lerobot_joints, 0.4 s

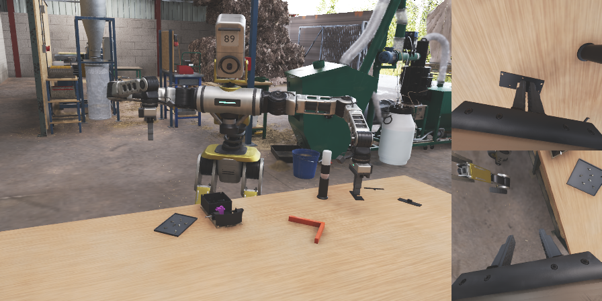R joints 105 70 -87 123 -76 101 -55, 345 -277 262, 0 0 -100, 94 35 -1, 50. L joints 63 92 -78 89 -89 75 94, 336 555 94, 0 1 -100, -99 -12 0, 7. Torso joints 384. Base. Camera 1775 252 643, -95 -14 -28, -16 99 3
{"right_j1.pos": 104.5, "right_j2.pos": 69.8, "right_j3.pos": -86.6, "right_j4.pos": 122.9, "right_j5.pos": -76.2, "right_j6.pos": 101.5, "right_j7.pos": -55.3, "right_grip.pos": 45, "left_j1.pos": 63.4, "left_j2.pos": 92.0, "left_j3.pos": -78.4, "left_j4.pos": 89.4, "left_j5.pos": -89.4, "left_j6.pos": 74.7, "left_j7.pos": 94.3, "left_grip.pos": 6, "t1.pos": 383.7, "forward.pos": 0.0, "left.pos": 0.0, "turn_left.pos": 0.0}

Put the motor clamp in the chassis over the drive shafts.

{"right_j1.pos": 104.5, "right_j2.pos": 69.7, "right_j3.pos": -86.6, "right_j4.pos": 122.9, "right_j5.pos": -76.2, "right_j6.pos": 101.5, "right_j7.pos": -55.4, "right_grip.pos": 45, "left_j1.pos": 68.2, "left_j2.pos": 93.1, "left_j3.pos": -70.4, "left_j4.pos": 93.9, "left_j5.pos": -89.2, "left_j6.pos": 87.6, "left_j7.pos": 94.5, "left_grip.pos": 0, "t1.pos": 383.7, "forward.pos": 0.0, "left.pos": 0.0, "turn_left.pos": 0.0}
